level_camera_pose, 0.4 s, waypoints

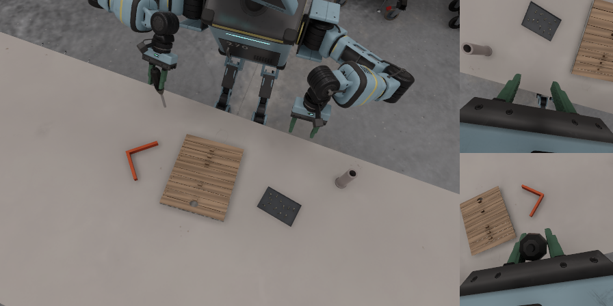R -233 811 664, -25 84 -49, -89 0 45, 35. L 280 801 469, -3 98 -19, -96 2 29, 62. Base. Camera 1811, 4 90 43, 100 -5 0
R442703416475584451411500545035 L570700367497598481404502529062 B500500500

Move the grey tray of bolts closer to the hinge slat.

R442703416475584451411500545000 L567717350498599488402496481085
